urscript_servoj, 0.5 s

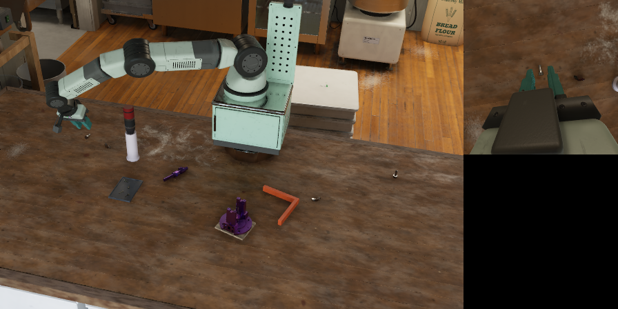R joints 61 81 -24 46 -3 72 113, 115 -620 67, -51 9 -85, 2 100 10, 29. Camera 1693 292 1228, -79 -17 -59, -23 97 3
servoj([1.0586, 1.4101, -0.4119, 0.8043, -0.0528, 1.2549, 1.9655])
rq_move(177)

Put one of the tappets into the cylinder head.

servoj([0.9669, 1.5681, -0.5323, 0.6700, -0.1424, 1.3316, 2.1281])
rq_move(185)
